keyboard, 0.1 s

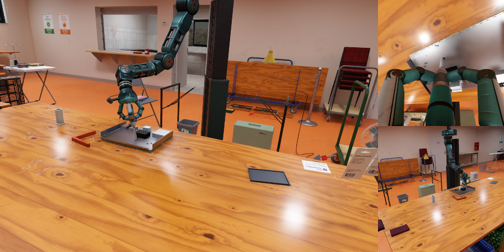R -259 376 1096, 20 97 -9, -20 13 97, 24, tips 0 -21 135, 18 11 134, -17 10 134. Base. Camera 494, 2 34 94, 100 -5 0

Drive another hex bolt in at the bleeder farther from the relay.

> a2 f1 l1 x15
